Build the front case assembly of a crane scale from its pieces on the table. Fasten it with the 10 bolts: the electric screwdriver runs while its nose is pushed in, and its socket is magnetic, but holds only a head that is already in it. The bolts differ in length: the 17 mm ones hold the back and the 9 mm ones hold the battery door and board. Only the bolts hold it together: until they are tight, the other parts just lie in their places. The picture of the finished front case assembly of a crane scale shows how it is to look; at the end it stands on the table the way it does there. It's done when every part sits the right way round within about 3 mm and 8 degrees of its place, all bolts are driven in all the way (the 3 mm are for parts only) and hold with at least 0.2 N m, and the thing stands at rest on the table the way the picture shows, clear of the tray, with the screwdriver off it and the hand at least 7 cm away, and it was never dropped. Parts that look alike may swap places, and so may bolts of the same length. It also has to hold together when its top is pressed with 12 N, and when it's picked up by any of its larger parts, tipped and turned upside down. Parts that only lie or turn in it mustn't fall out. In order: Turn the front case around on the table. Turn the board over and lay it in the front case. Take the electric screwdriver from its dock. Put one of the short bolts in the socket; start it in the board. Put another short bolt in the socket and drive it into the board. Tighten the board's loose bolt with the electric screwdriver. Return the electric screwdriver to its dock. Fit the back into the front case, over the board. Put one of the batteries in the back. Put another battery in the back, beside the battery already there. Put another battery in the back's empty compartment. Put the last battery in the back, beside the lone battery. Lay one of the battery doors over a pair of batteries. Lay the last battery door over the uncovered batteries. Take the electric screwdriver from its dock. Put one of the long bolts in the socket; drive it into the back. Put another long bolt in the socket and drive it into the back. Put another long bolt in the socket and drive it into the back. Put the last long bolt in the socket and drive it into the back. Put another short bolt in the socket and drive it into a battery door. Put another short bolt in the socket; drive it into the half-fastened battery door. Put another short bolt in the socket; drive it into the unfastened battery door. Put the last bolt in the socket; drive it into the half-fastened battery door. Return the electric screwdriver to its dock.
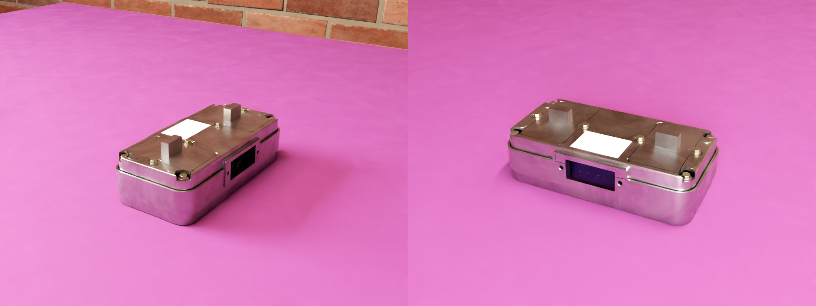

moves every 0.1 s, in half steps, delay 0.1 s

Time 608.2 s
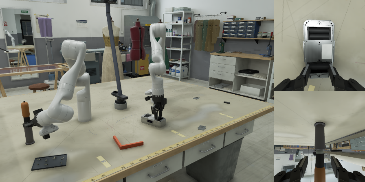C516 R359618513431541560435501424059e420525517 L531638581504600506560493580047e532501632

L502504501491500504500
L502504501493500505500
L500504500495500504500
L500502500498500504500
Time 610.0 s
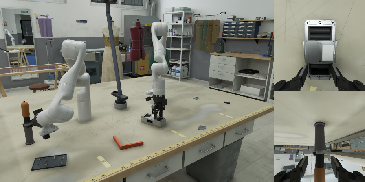C516 R359618513431541560435501424059e420525517 L531639582498600500560501580058e535499634

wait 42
L500498500
L500484500
L502468501
L512452508500504500500
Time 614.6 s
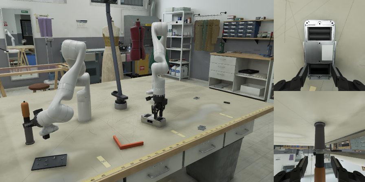C516 R359618513431541560435501424059e420525517 L531636582498600500560501580059e535498636

L527446521501508498500
L553462537500514500500
L573490556500520500500
L584508564500524500500
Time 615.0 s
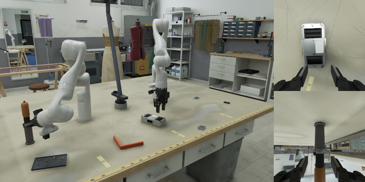C516 R359618513431541560435501424059e420525517 L539628588499600500566501575059e541491645

L581504562500526500500
L587504563502524501500
L586504560500524500500
L583508561500524500500
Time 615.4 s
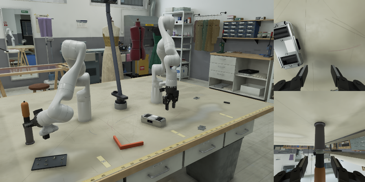C516 R359618513431541560435501424059e420525517 L555629600499600500578501563059e550488651

L581508560500524500500
L583508561500524500500
L584504559500522500500
L583506561500522500500
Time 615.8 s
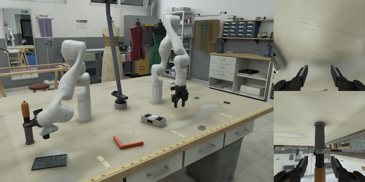C516 R359618513431541560435501424059e420525517 L575631614499600500589501545059e563486660

L583506561500524500500
L584506559500524500500
L583506561503524499500
L583508561503524499500
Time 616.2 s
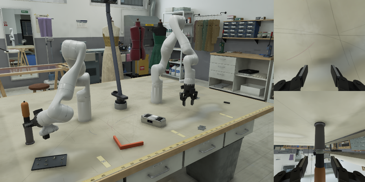C516 R359618513431541560435501424059e420525517 L593632627499600500596501529059e574486668

L584506559500524500500
L584504559500524500500
L581506560500524500500
L582506558500524500500
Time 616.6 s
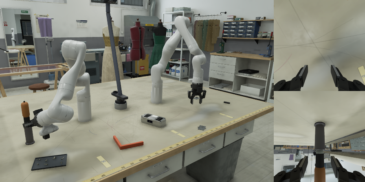C516 R359618513431541560435501424059e420525517 L611633640499600501599501510059e584488676

L583506561500524500500
L584504559501524498500
L581506562500522500500
L581504560500522500500
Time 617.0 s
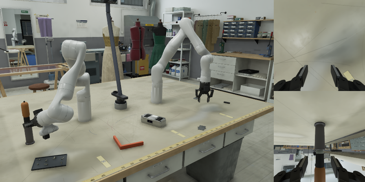C516 R359618513431541560435501424059e420525517 L629634654499600501600501492059e594492686

L582506563500524500500
L581506560500524500500
L581506562500524500500
L581506560501524498500
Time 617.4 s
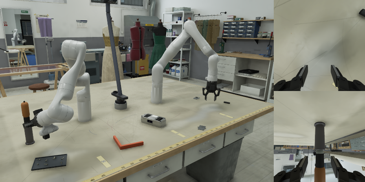C516 R359618513431541560435501424059e420525517 L647635667499600501597501474059e604497697

L583506561501524498500
L583506561500524500500
L583506561500522500500
L583506561500522500500
